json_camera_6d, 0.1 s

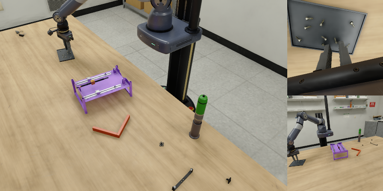R -501 -313 1549, 0 74 67, -76 -44 48, 18. Base. Camera 842, 1 -74 -67
{"arm": {"position": [-0.501, -0.313, 1.549], "rotation": [-0.653, 0.507, -0.562, -0.757, -0.441, 0.481], "gripper": 0.018}, "base": [0.000, 0.000, 0.000]}

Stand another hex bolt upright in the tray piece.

{"arm": {"position": [-0.503, -0.311, 1.555], "rotation": [-0.626, 0.523, -0.578, -0.780, -0.423, 0.462], "gripper": 0.011}, "base": [0.000, 0.000, 0.000]}
